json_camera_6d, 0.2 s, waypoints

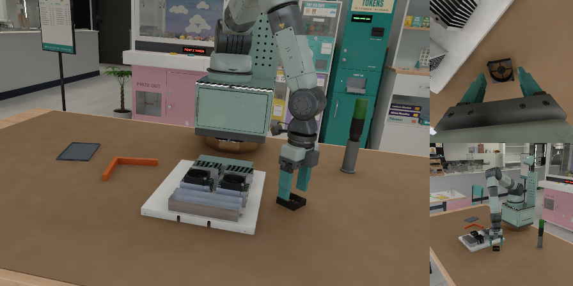R 198 118 878, -8 94 32, 72 -17 67, 69. Camera 428, 7 -94 -33
{"arm": {"position": [0.198, 0.118, 0.878], "rotation": [-0.686, -0.285, 0.669, 0.723, -0.172, 0.668], "gripper": 0.069}}

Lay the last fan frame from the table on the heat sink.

{"arm": {"position": [0.197, 0.121, 0.879], "rotation": [-0.690, -0.282, 0.667, 0.721, -0.179, 0.670], "gripper": 0.069}}
